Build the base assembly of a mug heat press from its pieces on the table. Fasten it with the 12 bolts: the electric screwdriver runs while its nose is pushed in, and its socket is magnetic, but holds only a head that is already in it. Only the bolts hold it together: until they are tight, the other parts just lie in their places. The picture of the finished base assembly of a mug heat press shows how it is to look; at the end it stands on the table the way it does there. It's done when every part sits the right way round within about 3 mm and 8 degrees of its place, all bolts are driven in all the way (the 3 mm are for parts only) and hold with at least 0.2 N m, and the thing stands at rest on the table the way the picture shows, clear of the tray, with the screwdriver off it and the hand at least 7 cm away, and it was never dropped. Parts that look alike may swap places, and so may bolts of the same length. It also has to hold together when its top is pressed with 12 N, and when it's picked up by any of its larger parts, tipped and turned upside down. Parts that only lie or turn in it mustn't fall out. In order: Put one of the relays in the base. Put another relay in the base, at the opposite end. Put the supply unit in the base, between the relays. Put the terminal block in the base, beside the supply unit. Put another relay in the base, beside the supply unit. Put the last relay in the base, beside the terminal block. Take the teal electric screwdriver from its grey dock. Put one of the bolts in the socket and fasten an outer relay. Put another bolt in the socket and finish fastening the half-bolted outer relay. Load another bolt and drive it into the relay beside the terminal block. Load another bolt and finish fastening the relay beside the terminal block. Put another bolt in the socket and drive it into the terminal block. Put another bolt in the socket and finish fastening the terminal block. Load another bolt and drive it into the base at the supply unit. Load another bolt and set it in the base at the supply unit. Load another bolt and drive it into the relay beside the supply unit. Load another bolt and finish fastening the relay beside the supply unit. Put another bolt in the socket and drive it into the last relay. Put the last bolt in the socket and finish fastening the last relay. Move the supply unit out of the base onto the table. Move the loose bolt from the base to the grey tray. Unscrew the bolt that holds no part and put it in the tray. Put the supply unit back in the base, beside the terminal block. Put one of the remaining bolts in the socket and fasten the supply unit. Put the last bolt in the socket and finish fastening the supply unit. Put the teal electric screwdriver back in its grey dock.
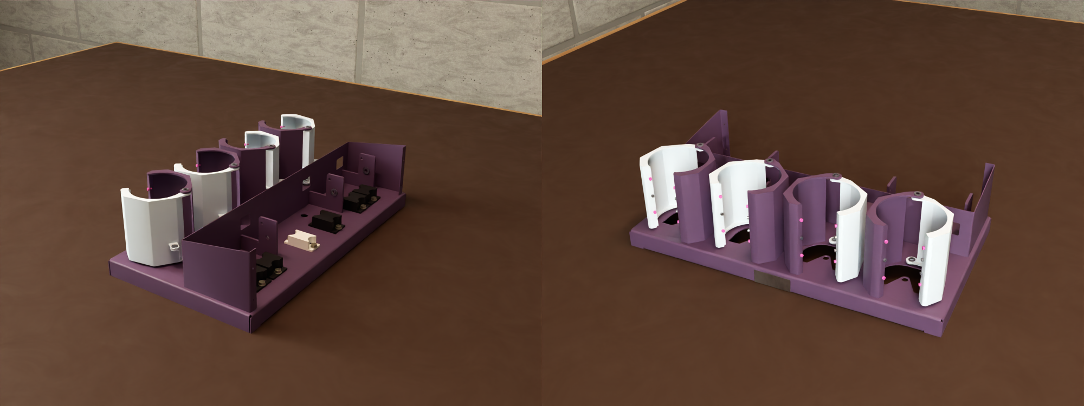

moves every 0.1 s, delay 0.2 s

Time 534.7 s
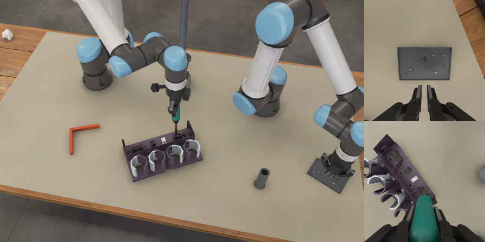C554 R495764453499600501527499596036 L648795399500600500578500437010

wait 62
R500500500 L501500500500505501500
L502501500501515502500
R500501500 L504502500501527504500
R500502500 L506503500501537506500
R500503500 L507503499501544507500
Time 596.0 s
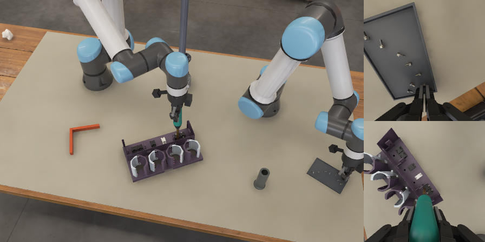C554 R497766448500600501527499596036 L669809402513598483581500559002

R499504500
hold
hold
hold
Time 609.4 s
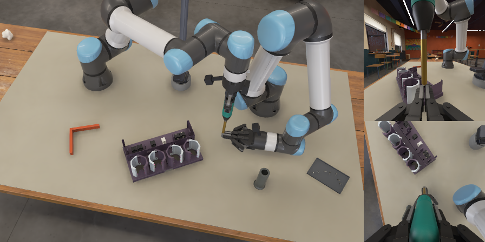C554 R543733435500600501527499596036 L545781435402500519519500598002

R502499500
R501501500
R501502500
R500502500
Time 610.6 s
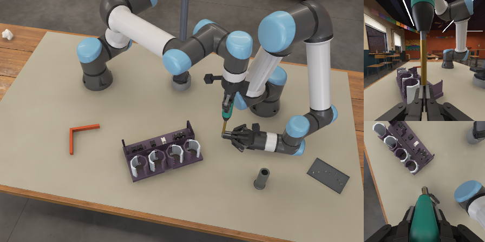C554 R543734435501600501539499592036 L545781435402500519519501598003

R501501500500544500500
R501500500500544500500
R500501501500543500500
R499500501500533500500
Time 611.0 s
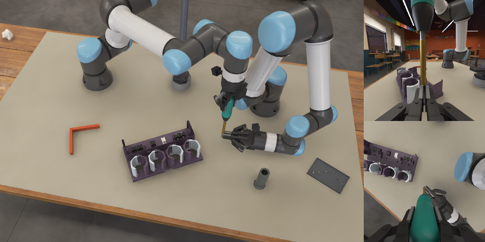C554 R543734435500600500586500552036 L545781435402500519519501598003

R499500501500517500500
R499501500500492500500
R499501499500467500500
R500501499500455500500
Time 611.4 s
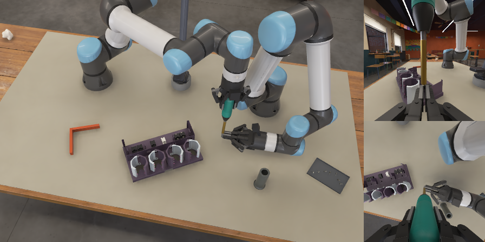C554 R543734435500600500600500507036 L545781435402500519519501598003

R501501499500453500500
R501501500500453500500
R501500500500453500500
R500500500500460500500
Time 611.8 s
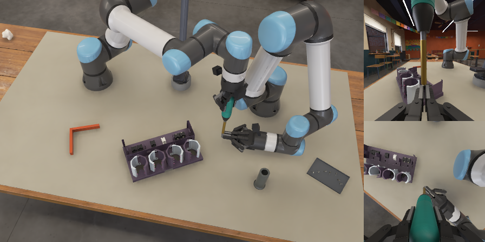C554 R543734435500600501579499562036 L545781435402500519519501598003

R500499500500472500500
R500496500499484500500
R500492501
R500488501500499500500
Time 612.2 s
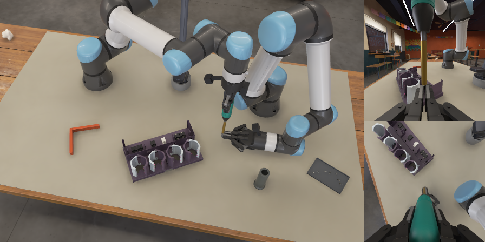C554 R543734435500600501532499595036 L545781435402500519519501598003

R500488500
R500492500
hold
hold
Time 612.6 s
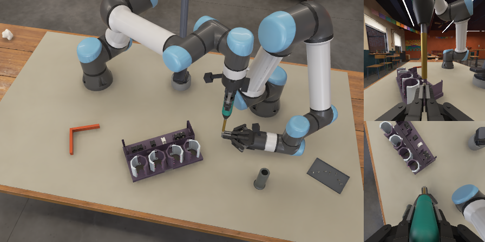C554 R543730435500600501527499596036 L545781435402499519519501598003

hold
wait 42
R500502500
R500506499
R500508499
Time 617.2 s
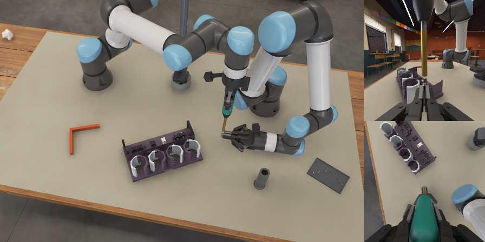C554 R543730435500600501527499596036 L545781435402499519519501598003

R500506500
R500504501500505500500
R500503500500515500500
R500502500500524500500
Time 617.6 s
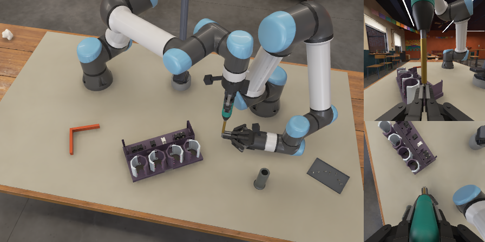C554 R543733435500600501527499596036 L545781435402499519519501598003

R500501500500529500500
R500500500500532500500
R501499499500533500500
R501499500500533500500
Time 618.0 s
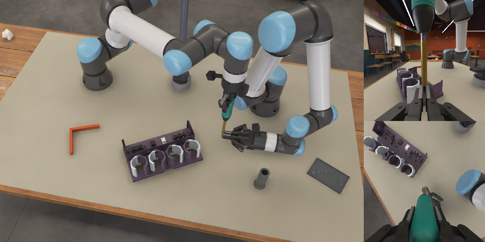C554 R543734435500600501561499579036 L545781435402500519519501598004

R500500501500532500500
R499499501500532500500
R499499501500533500500
R499499500500528500500
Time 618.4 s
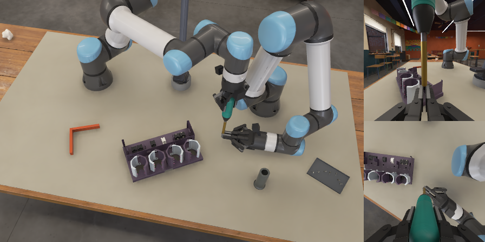C554 R543734435500600501591500541036 L545781435402499519519501598004

R499499499500518500500
R499499498500502500500
R501499499500481500500
R502499499499468500500
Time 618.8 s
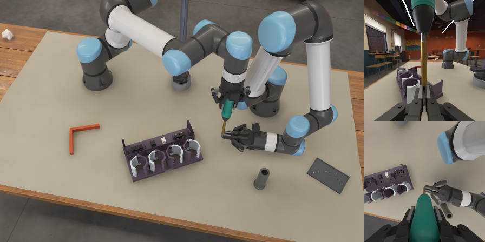C554 R543734435500600501600500507036 L545781435402500519519501598004

R501500501499465500500
R500499501500464500500
R500499501500464500500
R500499500500465500500
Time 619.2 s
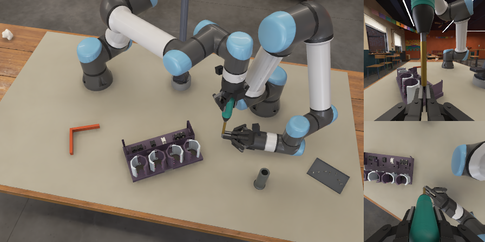C554 R543734435500600501586500551036 L545781435402500519519501598004

R500499500500465500500
R500499500500468500500
R500498500500473500500
R500496500500481500500
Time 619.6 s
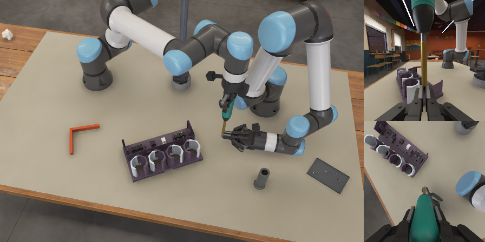C554 R543734435500600501548499588036 L545781435402499519519501598004

R500494500500491499500
R500491500
R500489500
R500491500
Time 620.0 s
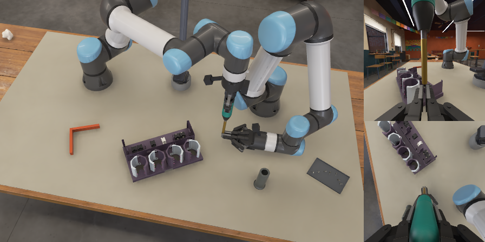C554 R543733435500600501526499596036 L545781435402499519519501598004

hold
R500498500
hold
hold
hold
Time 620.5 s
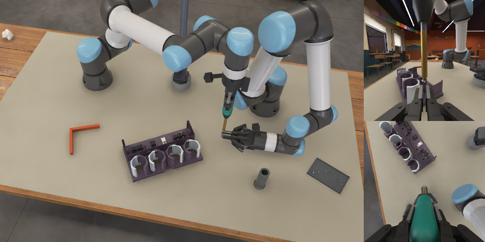C554 R543730435500600501527499596036 L545781435402499519519501598004

hold
hold
hold
hold
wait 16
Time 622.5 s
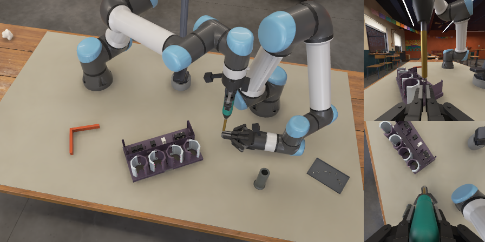C554 R543730435500600501527499596036 L545781435402499519519501598004

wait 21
R499499500 L500500500500500500506
R494497501 L508500498
R486494503 L520500496499500500500
R472497507 L530502494489501498500
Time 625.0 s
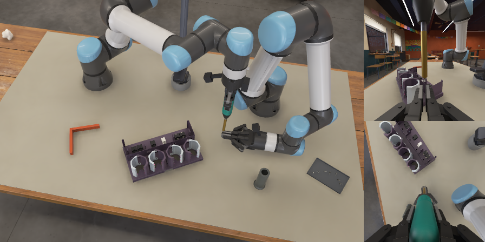C554 R543730435500600501527499596036 L545781435402499519519501598004

R457505509 L536505491475502495500
R449509510 L538507490464504493500
R449510511500500501500 L537508490458507491500
R449510511 L536508490456510490500
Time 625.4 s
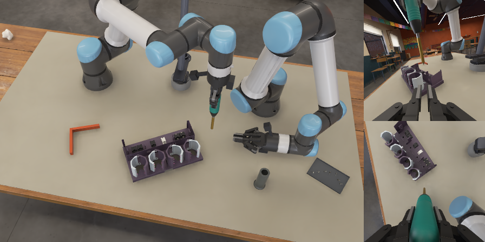C554 R528731438501600501527499596036 L559782432402509519520524595010

R449511511 L536508490456513490500
R449511511 L536509490456515491500
R448511511 L537509489456518491500
R449511510 L537509489458521490500
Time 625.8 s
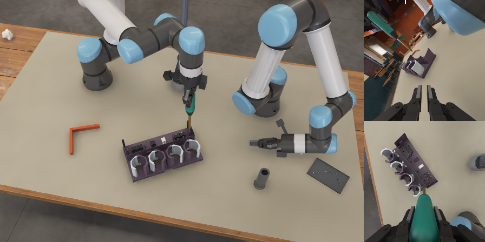C554 R506736443501600501526499596036 L575786428408534520539572558010

R452512510 L537508489460523489500
R464518508 L536508490461526489500
R477527505 L537508490463528489500
R488533502 L537507490465530489500
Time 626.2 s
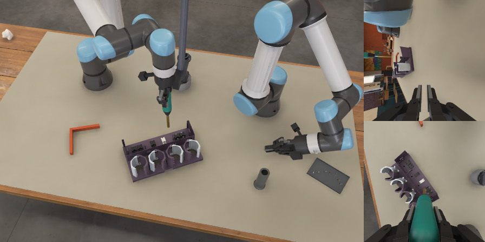C554 R485742448501600501527499596036 L591789423420558518557582492010

R496533501 L538507490467532489500
R500526500 L537508489470534489500
R501518500 L537508489471536488500
R500509500 L538508489473538487500
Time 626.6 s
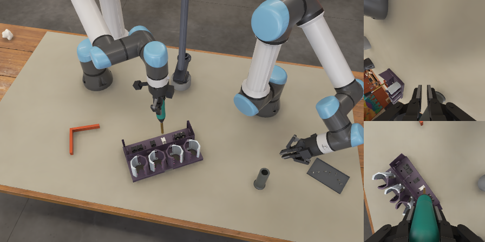C554 R481757449500600501527499596036 L607793419438577516549554431010

R500502500 L538507489476539487500
L538507489479541487500
L536507490482540487500
L530513492486535488500
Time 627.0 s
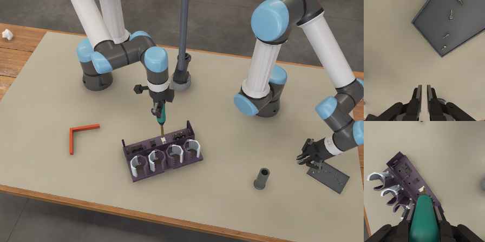C554 R481760449500600501527499596036 L624796414461591512506516401010

L523520494490527491500
L514522496494516494500
L505518498
L500511499499502498500
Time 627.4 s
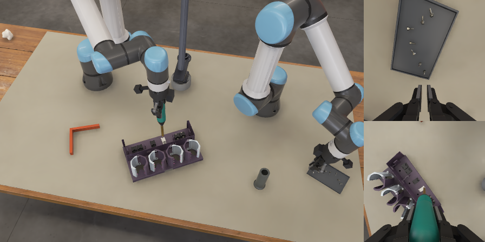C554 R481760449500600501527499596036 L636802411479597509462500408010

hold
hold
hold
hold
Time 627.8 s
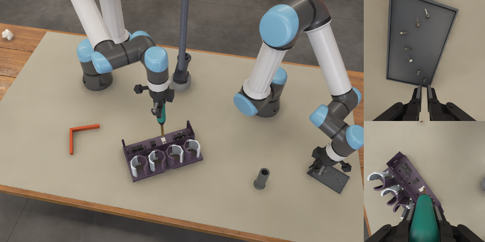C554 R481760449500600501527499596036 L636806411482598508459500409010

hold
hold
hold
hold
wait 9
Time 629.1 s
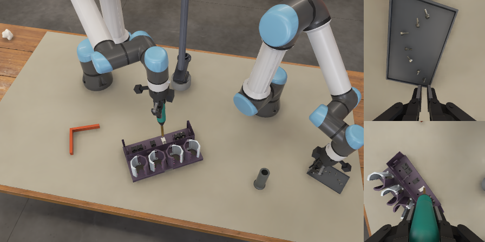C554 R481760449500600501527499596036 L636806411482598508459500409010

hold
hold
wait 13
R500502500 L501503500500501500500
R499505500 L501506500
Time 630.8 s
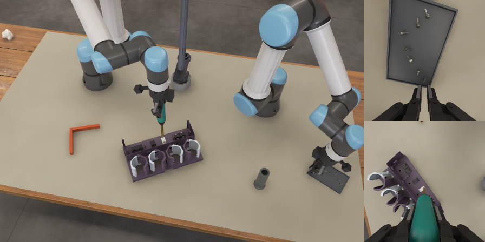C554 R481760449500600501527499596036 L636806411482598508459500409010

R499505501 L500506500500501500500
R500503501 L500504500
R501501500 L501502501
R501500499 L501501501500500500503
